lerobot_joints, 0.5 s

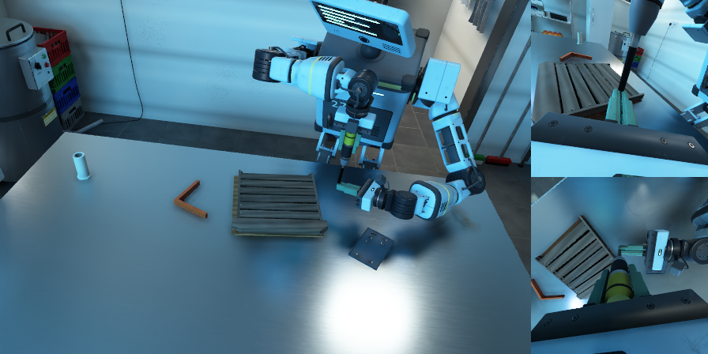R joints 137 8 -88 91 107 -95 83, 451 29 269, -1 0 -100, 0 100 0, 32. L joints 65 36 -48 98 125 -61 103, 452 38 115, -20 -97 -15, -98 20 0, 1. Torso joints 373. Base. Camera 1493 109 937, -74 -24 -63, -36 93 7
{"right_j1.pos": 136.8, "right_j2.pos": 8.3, "right_j3.pos": -87.6, "right_j4.pos": 90.7, "right_j5.pos": 107.3, "right_j6.pos": -94.8, "right_j7.pos": 83.2, "right_grip.pos": 29, "left_j1.pos": 65.4, "left_j2.pos": 36.1, "left_j3.pos": -47.8, "left_j4.pos": 97.7, "left_j5.pos": 125.4, "left_j6.pos": -60.9, "left_j7.pos": 103.5, "left_grip.pos": 1, "t1.pos": 372.8, "forward.pos": 0.0, "left.pos": 0.0, "turn_left.pos": 0.0}

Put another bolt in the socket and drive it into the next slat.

{"right_j1.pos": 136.8, "right_j2.pos": 8.4, "right_j3.pos": -87.5, "right_j4.pos": 90.9, "right_j5.pos": 107.2, "right_j6.pos": -94.6, "right_j7.pos": 83.3, "right_grip.pos": 13, "left_j1.pos": 65.3, "left_j2.pos": 36.1, "left_j3.pos": -47.8, "left_j4.pos": 97.9, "left_j5.pos": 125.4, "left_j6.pos": -60.8, "left_j7.pos": 103.5, "left_grip.pos": 8, "t1.pos": 372.8, "forward.pos": 0.1, "left.pos": -0.2, "turn_left.pos": 0.0}
